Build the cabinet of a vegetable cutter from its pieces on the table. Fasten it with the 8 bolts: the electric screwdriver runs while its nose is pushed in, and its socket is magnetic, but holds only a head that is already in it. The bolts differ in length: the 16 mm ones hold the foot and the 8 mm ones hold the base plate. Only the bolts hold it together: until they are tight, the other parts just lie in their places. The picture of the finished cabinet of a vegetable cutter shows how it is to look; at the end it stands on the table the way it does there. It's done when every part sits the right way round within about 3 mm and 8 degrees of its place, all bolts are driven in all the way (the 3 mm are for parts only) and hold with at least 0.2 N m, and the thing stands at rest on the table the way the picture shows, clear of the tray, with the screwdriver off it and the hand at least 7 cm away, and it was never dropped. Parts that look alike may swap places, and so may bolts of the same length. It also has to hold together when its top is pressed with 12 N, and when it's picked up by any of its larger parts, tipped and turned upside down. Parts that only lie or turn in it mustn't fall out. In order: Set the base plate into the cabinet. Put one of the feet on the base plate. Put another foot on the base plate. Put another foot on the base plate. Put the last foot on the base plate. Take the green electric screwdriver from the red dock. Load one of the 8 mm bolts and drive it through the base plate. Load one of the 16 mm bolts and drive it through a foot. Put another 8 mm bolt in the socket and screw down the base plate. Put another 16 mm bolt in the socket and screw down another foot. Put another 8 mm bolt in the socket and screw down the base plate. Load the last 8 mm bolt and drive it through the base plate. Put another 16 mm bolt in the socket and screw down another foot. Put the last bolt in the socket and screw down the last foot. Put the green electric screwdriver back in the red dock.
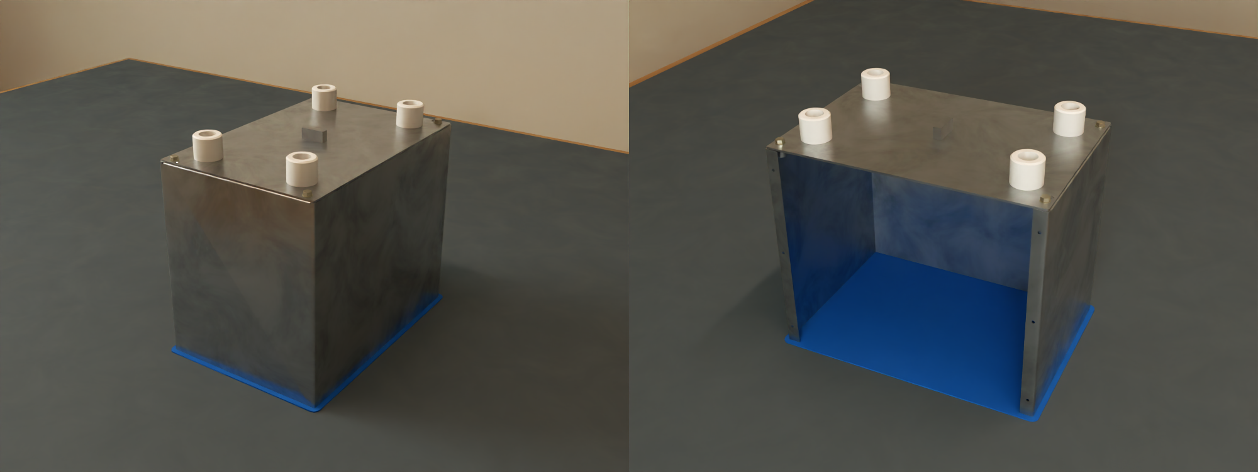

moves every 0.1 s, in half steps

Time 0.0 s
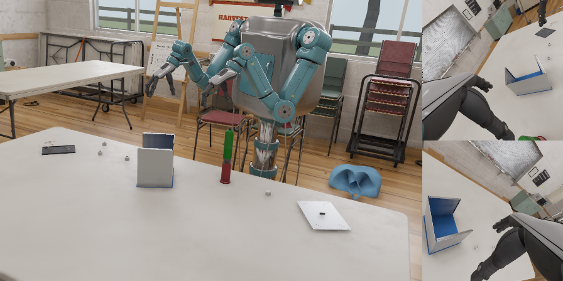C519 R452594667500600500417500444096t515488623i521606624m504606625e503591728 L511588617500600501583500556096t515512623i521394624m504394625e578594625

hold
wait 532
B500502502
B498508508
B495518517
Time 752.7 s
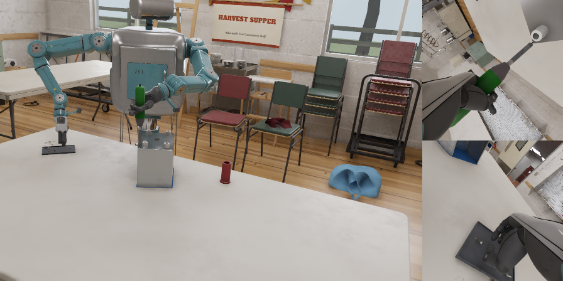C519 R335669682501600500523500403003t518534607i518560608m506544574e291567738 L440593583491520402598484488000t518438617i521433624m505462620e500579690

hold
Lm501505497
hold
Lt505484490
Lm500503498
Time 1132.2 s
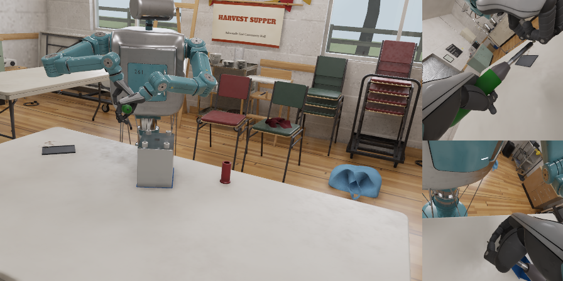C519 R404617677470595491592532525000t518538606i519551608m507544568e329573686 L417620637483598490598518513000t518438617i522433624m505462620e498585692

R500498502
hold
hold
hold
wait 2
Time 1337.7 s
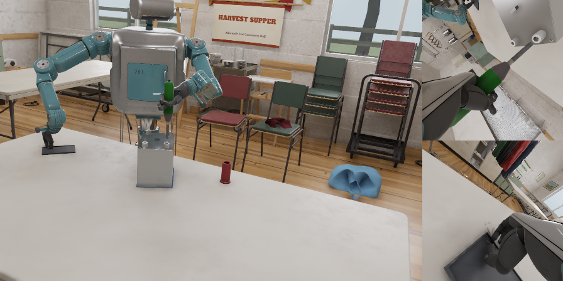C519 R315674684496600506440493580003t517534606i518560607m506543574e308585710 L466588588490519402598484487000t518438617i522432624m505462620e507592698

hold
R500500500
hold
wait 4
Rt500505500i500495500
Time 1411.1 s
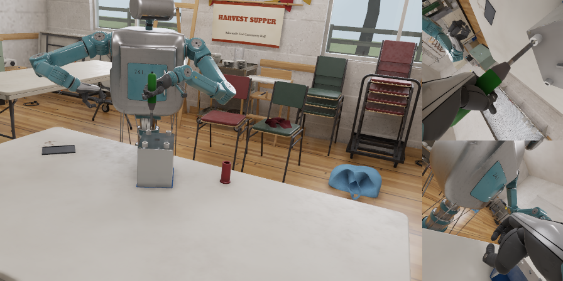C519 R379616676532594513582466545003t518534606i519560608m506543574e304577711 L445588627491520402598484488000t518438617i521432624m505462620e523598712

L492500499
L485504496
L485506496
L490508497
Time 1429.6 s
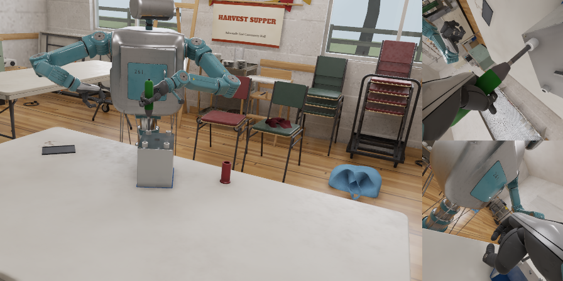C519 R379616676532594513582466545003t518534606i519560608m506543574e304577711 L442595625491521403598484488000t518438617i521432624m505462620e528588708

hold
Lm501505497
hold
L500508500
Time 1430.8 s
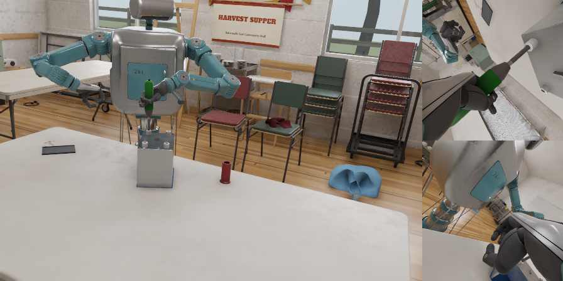C519 R379616676532594513582466545003t518534606i519560608m506543574e304577711 L443595625492521403598484488000t518438617i521432624m505462620e528588709

hold
hold
hold
hold
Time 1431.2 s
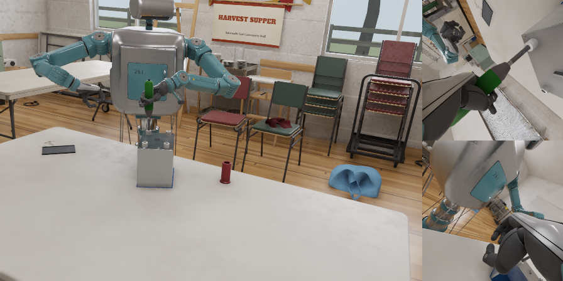C519 R379616676532594513582466545003t518534606i519560608m506543574e304577711 L442596625491521403598484488000t518438617i521432624m505462620e528588709

Le509482495
Le509482495
Le504494500
hold
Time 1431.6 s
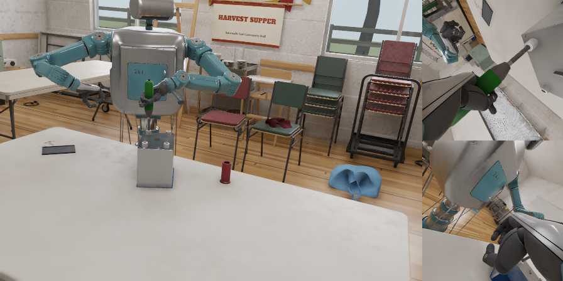C519 R379616676532594513582466545003t518534606i519560608m506543574e304577711 L442596625491521403598484488000t518438617i521432624m505462620e529585707

L502498500
L502480500
L500466502
L498452500
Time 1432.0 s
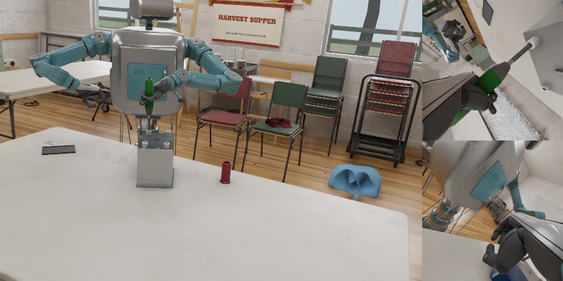C519 R379616675532594513582466545003t518534606i519560608m506543574e304577711 L443593625491521403598484488000t519438617i521432624m505462620e530583707

L500464502
hold
L500494500
hold
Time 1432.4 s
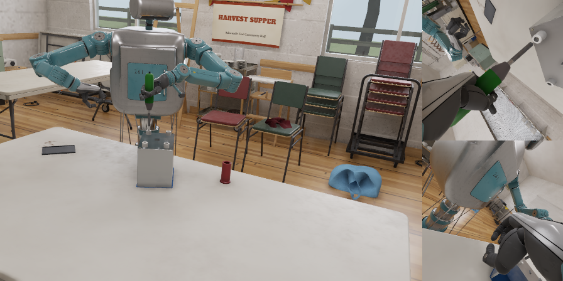C519 R379616676532594513582466545003t518534606i519560608m506543574e304577711 L443588625491520402598484488000t519438617i521432624m505462620e530581706

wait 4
Lt504484490
hold
Lm501505497
hold
hold
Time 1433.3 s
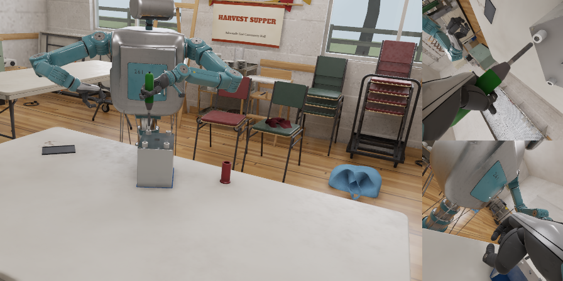C519 R379616676532594513582466545003t518534606i519560608m506543574e304577711 L443588625491520402598484488000t518438617i521432624m505462620e530581706

Lm500502499
hold
hold
Lm501505497
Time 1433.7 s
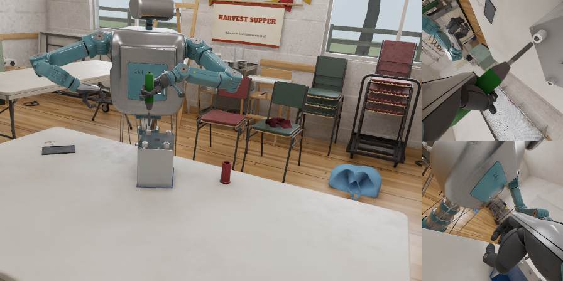C519 R379616676532594513582466545003t518534606i519560608m506543574e304577711 L443588625491520402598484488000t518438617i521432624m505461620e530581706

hold
hold
Lm500503499
Lm500502499
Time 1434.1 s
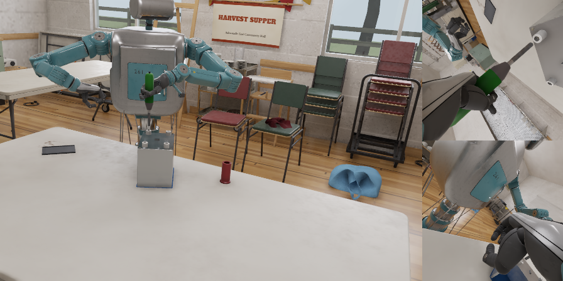C519 R379616676532594513582466545003t518534606i519560608m506543574e304577711 L443588625491520402598484488000t518438617i521432624m505461620e530581706

hold
Lm501505496
Lm501506496
Lm500505497
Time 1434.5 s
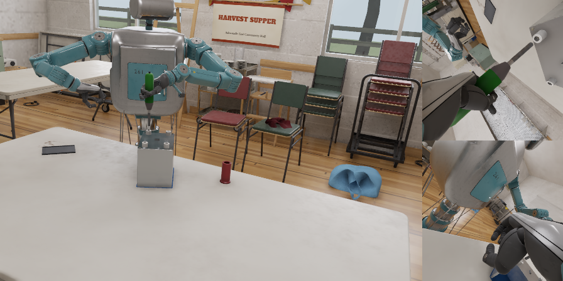C519 R379616676532594513582466545003t518534606i519560608m506543574e304577711 L443588625491520402598484488000t518438617i521432624m505462619e530581706

Lm500502500
hold
Lm500504498
Lm501506496
hold
Lm501505497
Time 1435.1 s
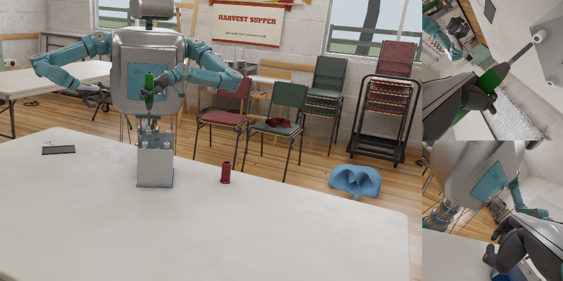C519 R379616676532594513582466545003t518534606i519560608m506543574e304577711 L443588625491520402598484488000t518438617i521432624m505462620e530581706

Lm500503499
Lm500502499
Lm500503499
Lm501505497
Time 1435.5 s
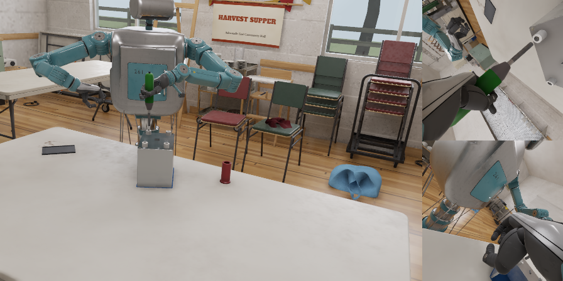C519 R379616676532594513582466545003t518534606i519560608m506543574e304577711 L443588625491520402598484488000t518438617i521432624m505461621e530581706

Lm501506496
hold
Lm500503498
Lm500502499
hold
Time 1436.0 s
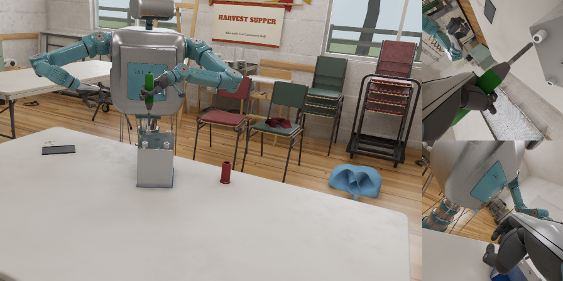C519 R379616676532594513582466545003t518534606i519560608m506543574e304577711 L443588625491520402598484488000t518438617i521432624m505461620e530581706

Lm500505497
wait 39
Lm500504498
hold
hold
hold
Lm500505497
hold
hold
hold
hold
hold
hold
hold
hold
hold
hold
hold
hold
hold
hold
hold
hold
hold
hold
hold
B499501498
B496504490
B492509477
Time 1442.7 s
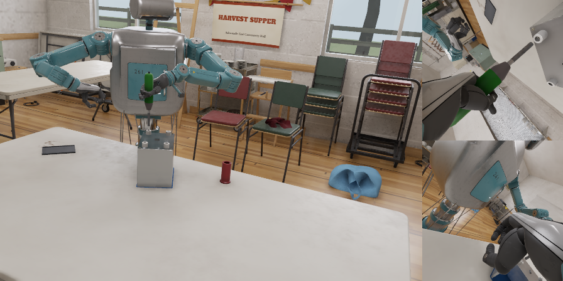C519 R379616676532594513583466545003t518534606i519560608m506543574e304577714 L442588625491520402598484487000t518438617i521432624m505462620e530581705

B486514463
Lt504484490 B481520451
B478524441
B476527433
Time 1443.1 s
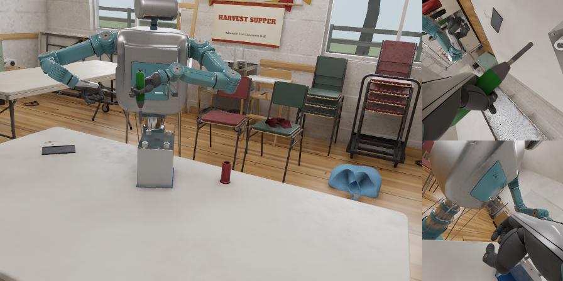C519 R374616692533594508588466532003t518534606i519560608m506543574e305577739 L429588632476520405595484473000t518438617i521432624m505462620e528581699

B475529429
B475529429
B475528431
B477525436
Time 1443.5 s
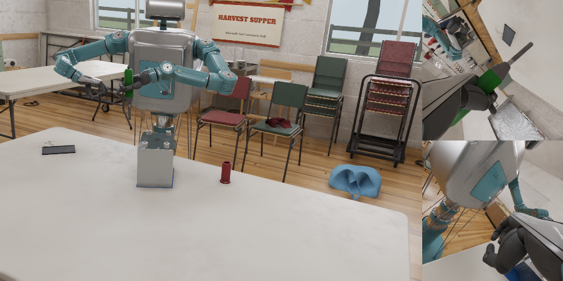C519 R371616717534594500593466512003t518534606i519560608m506543574e314577778 L412588646456520412587484453000t518438617i521432624m505462620e522581689

B480522444
B484518455
B488513468
B493507481
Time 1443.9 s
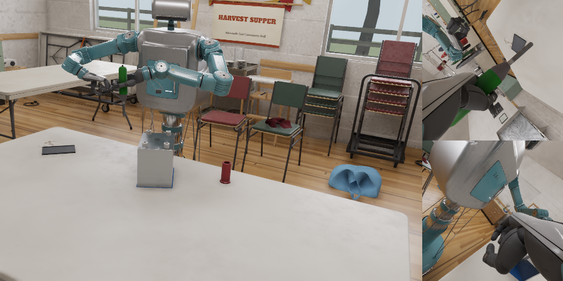C519 R372616733534594495594466498003t518534606i519560608m506543574e325577801 L402587657444520420579484441000t518438617i521432624m505462620e518581684

hold
hold
hold
hold
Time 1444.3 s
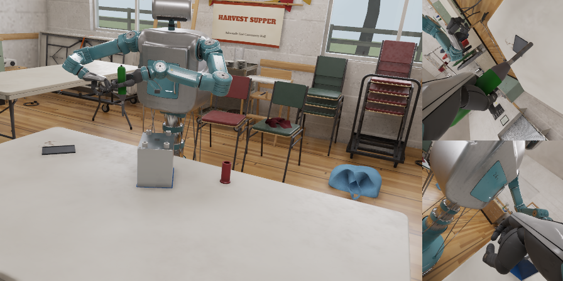C519 R372616734534594495594466497003t518534606i519560608m506543574e325577803 L401588658443520420578484440000t518438617i521432624m505462620e517581683

hold
hold
hold
hold
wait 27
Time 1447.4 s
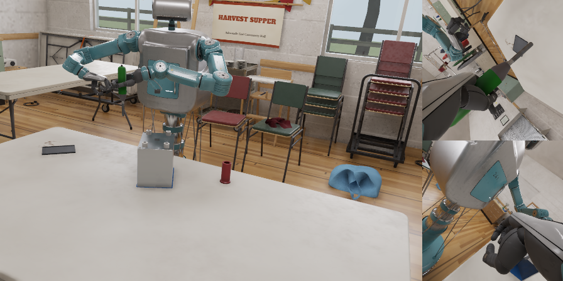C519 R372616734534594495594466497003t518534606i519560608m506543574e325577803 L401588658443520420578484440000t518438617i521432624m505462620e517581683

L508498499502498500500
L529498491502492500500
L552496482500486500500
L574494476500480498500
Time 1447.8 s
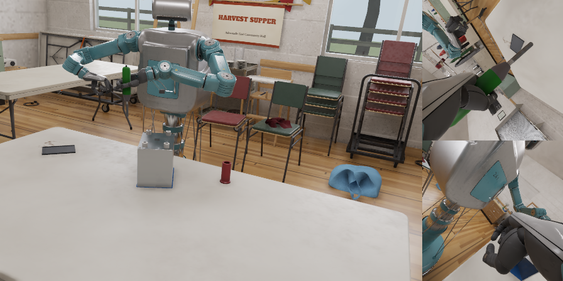C519 R372616734534594495594466497003t518534606i519560608m506543574e325577803 L409587655449520416582484446000t518438617i521432624m505462620e522582685

L585494470502476498500
L589494470502476500500
L589494470502476500500
L587490468500476500500
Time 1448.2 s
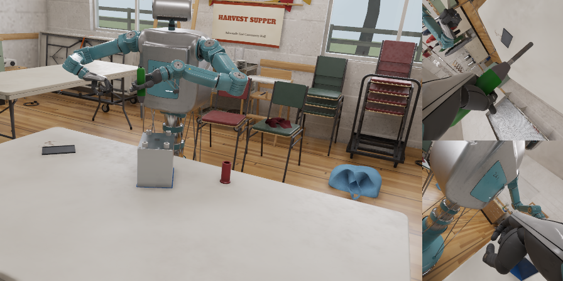C519 R372616734534594495594466497003t518534606i519560608m506543574e326577803 L429586648464520409591484461000t518438617i521432624m505462620e536581689

L585488468500476500500
L587488468502476500500
L587488468502474500500
L587490466500474500500
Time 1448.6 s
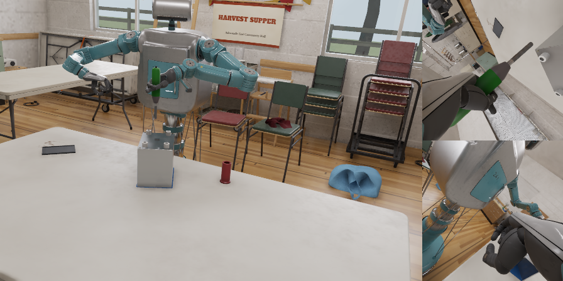C519 R372616734534594495594466497003t518534606i519560608m506543574e326577803 L446584642479520404596484476000t518438617i521432624m505462620e548577695

L587492468500476500500
L589496468502476500500
L589498468502476500500
L589498468500474500500
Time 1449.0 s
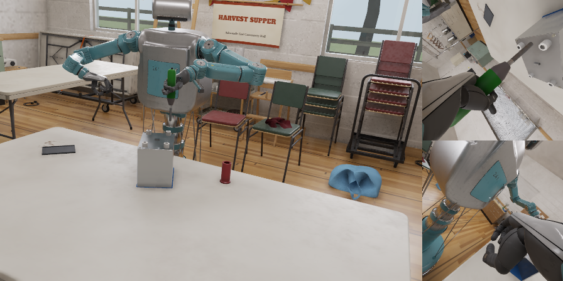C519 R372616734534594495594466497003t518534606i519560608m506543574e326577803 L468583634498520402599484495000t518438617i521432624m505462620e558570702

L589500468500474500500
L587504468502476500500
L587508468502476500500
L587514466502476500500
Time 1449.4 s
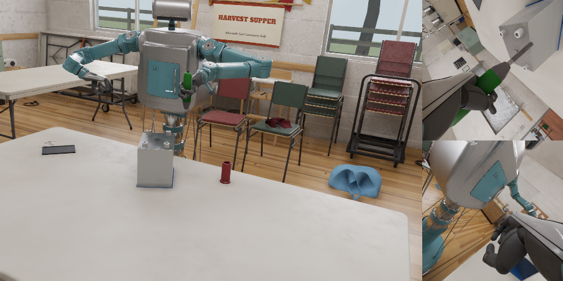C519 R372616734534594495594466497003t518534606i519560608m506543574e326577803 L487585626516519403598484513000t518438617i521432624m505462620e566563708

L585518466500476500500
L585522468500476500500
L583526469502476500500
L583530471502476500500
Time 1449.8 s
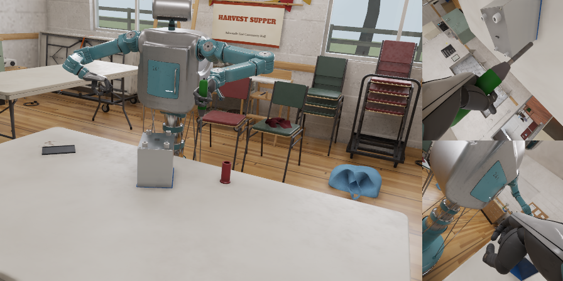C519 R372616734534594495594466497003t518534606i519560608m506543574e325577803 L506590619533519407594484530000t518438617i521432624m505462620e569557712

L583534471502476500500
L581538471500478500500
L579544471500478502500
L577546471502478502500
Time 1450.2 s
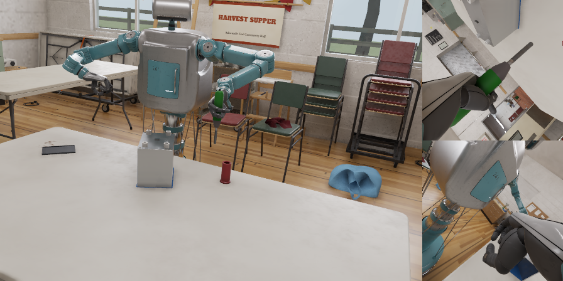C519 R372616734534594495594466497003t518534606i519560608m506543574e325577803 L522598614546519413589484543000t518438617i521432624m505462620e569557713

L572546474502480500500
L560550479502484500500
L545550485502488500500
L523548491500492502500
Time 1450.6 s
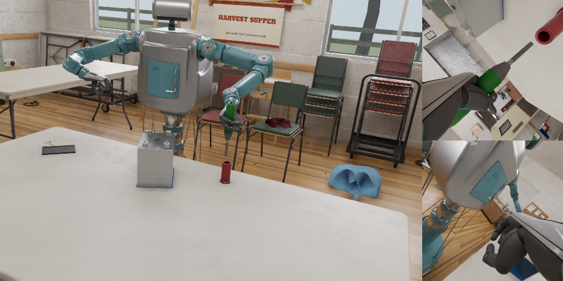C519 R372616734534594495594466497003t518534606i519560608m506543574e325577803 L536610609557519420582484554000t518438617i521432624m505462620e568562712

L506540499
L500520502
L500504502502500500500
hold
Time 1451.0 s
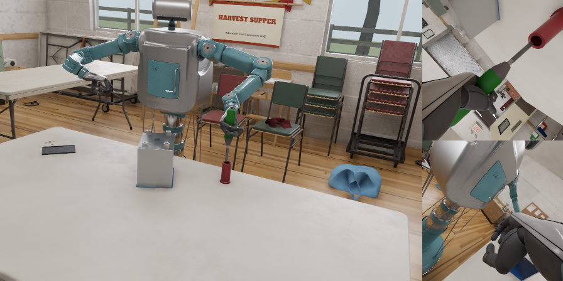C519 R372616734534594495594466497003t518534606i519560608m506543574e325577803 L536614609557518420582484555000t518438617i521432624m505462620e567565711

L498498500502500502500
hold
hold
L500498502500500502500
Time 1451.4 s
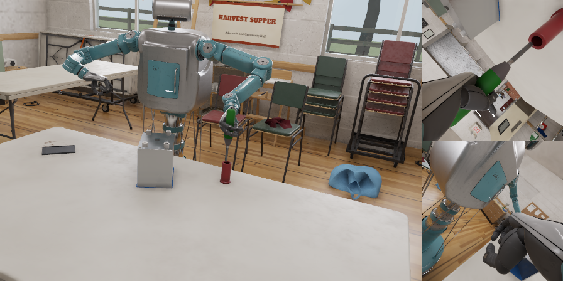C519 R372616734534594495594466497003t518534606i519560608m506543574e325577803 L536614609557519420582484555000t518438617i521432624m505462620e567565711

hold
hold
hold
hold
hold
hold
Lm500504498
hold
hold
hold
hold
Lm500505497
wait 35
L504510504
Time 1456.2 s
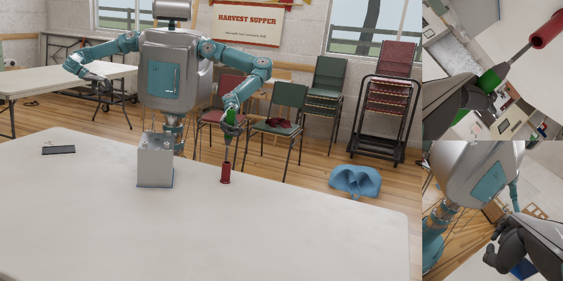C519 R372616734534594495594466497003t518534606i519560608m506543574e325577803 L536614609557519420582485555000t518438617i521432624m505462620e567565711

L507526507500500500500
L505540508
L502544504
L500548502
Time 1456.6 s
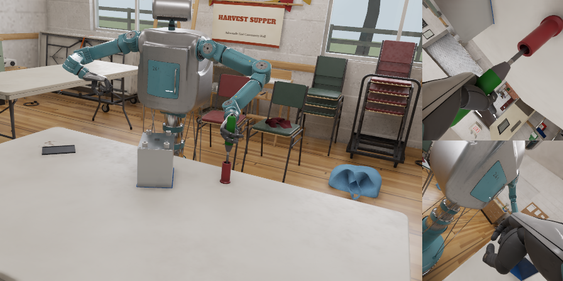C519 R372616734534594495594466497003t518534606i519560608m506543574e325577803 L537623610557518420582485555000t518438617i521432624m505462620e566569711

L498546500e487528493
L498546500
L500542500
L500530502
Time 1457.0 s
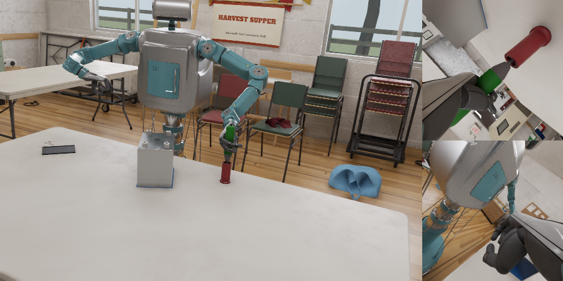C519 R372616734534594495594466497003t518534606i519560608m506543574e325577803 L537633610557518420582485555000t518438617i521432624m505462620e563576710

L500510502
hold
hold
hold
Lt503484490
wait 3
L500500500
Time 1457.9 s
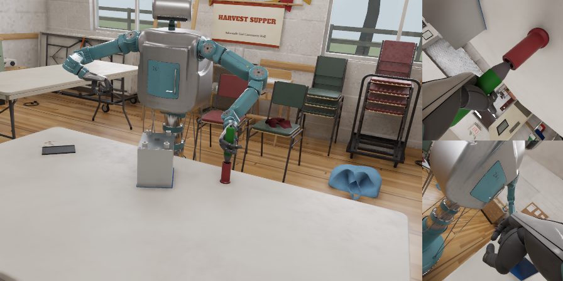C519 R372616734534594495594466497003t518534606i519560608m506543574e325577803 L537633610557518420582485555000t518438617i521432624m505462620e563577710

L500504500t504484490
L500508500
L498508500
L498508502
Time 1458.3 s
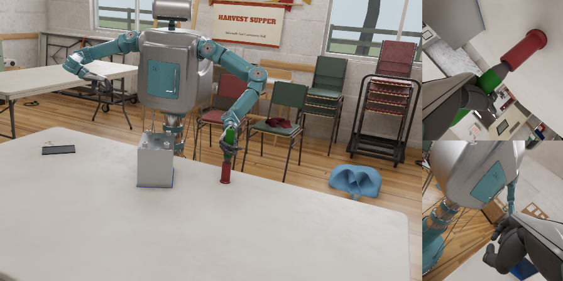C519 R372616734534594495594466497003t518534606i519560608m506543574e325577803 L537635609557518420582485555000t518438617i521432624m505462620e562578710

L500506502
L500506500
L500508500
L500508500
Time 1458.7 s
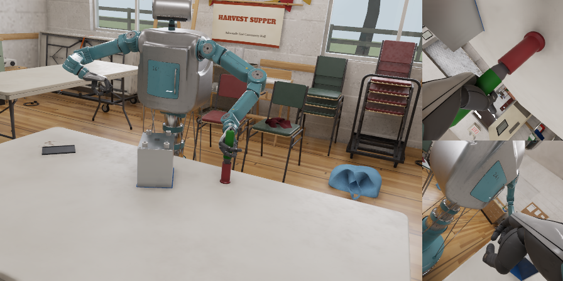C519 R372616734534594495594466497003t518534606i519560608m506543574e325577803 L537637609557518420582485555000t518438617i521432624m505461620e562580710

L500508500
L500498500
hold
hold
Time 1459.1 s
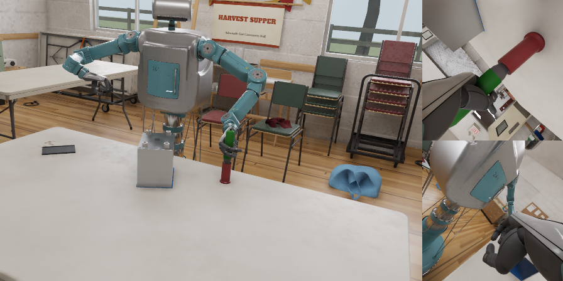C519 R372616734534594495594466497003t518534606i519560608m506543574e325577803 L537637609557519420582485555000t518438617i521432624m505461620e562580710

hold
hold
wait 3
L500500502500500500500t503486492i500514496
Lt501494497i500506499m500502499
